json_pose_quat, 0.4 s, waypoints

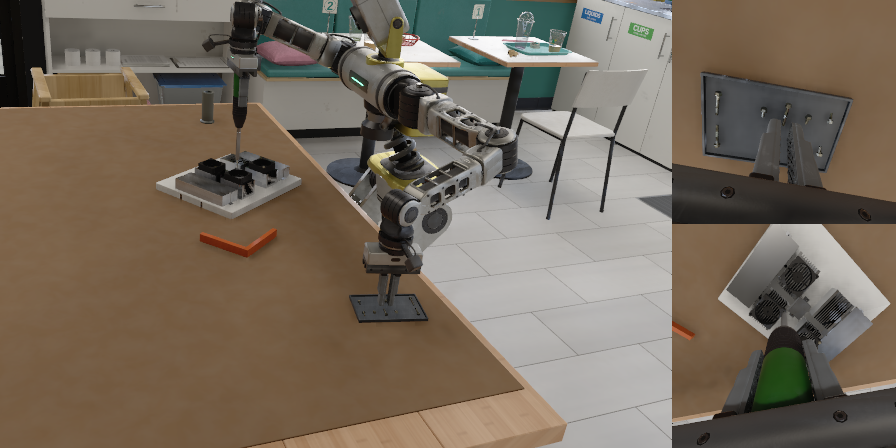R 430 -16 264, 1 0 -100, 0 -100 0, 37. L 284 604 32, 0 0 -100, 97 -25 0, 9. Base. Camera 946 1704 818, -39 -81 -44, -92 38 11
{"right": {"position": [0.430, -0.016, 0.264], "rotation": [0.001, -1.000, 0.000, -0.004], "gripper": 0.037}, "left": {"position": [0.284, 0.604, 0.032], "rotation": [0.000, 0.789, 0.614, -0.002], "gripper": 0.009}, "base": [0.000, 0.000, 0.000]}

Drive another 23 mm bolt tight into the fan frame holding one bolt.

{"right": {"position": [0.430, -0.016, 0.257], "gripper": 0.000}, "left": {"position": [0.285, 0.610, 0.018]}}
